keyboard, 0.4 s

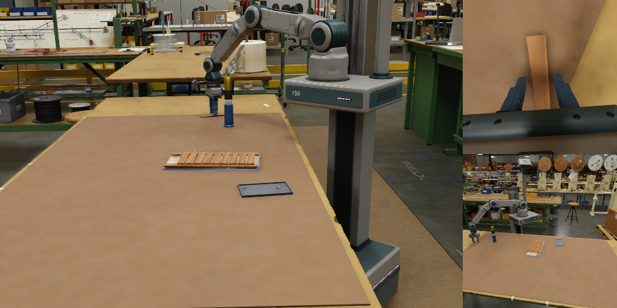R -93 526 2487, 0 100 0, -33 0 94, 42. Base. Camera 547, -1 28 96, 100 2 0

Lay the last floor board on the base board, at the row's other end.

> f5
